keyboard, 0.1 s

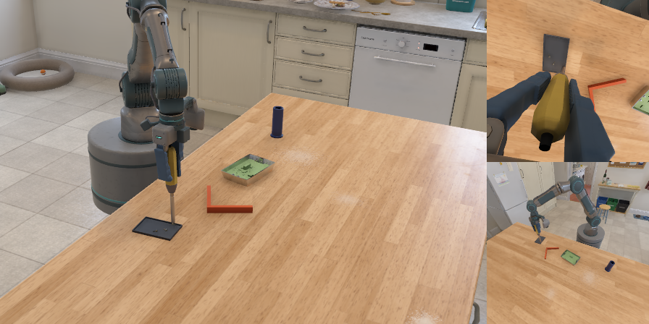R -162 752 1461, 2 100 0, 46 -1 89, 30. Base. Camera 914, 1 44 90, 100 -3 0

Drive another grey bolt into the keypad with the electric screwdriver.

> a12 f1 e2 l4 x10
